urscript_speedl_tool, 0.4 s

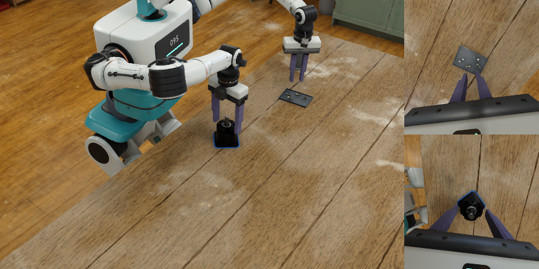R 79 909 1143, 1 100 0, 73 -1 -68, 84. L 360 908 1426, 1 100 1, -100 1 -2, 26. Base. Camera 982, 0 64 77, 100 0 0

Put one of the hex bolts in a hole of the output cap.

speedl(in_tool([-0.003, -0.001, -0.092, 0.00, 0.00, 0.00]), a=5) # right
rq_move(87) # right
speedl(in_tool([0.000, 0.000, 0.000, 0.00, 0.00, 0.00]), a=5) # left
rq_move(203) # left
set_base([0.000, 0.000, 0.000])
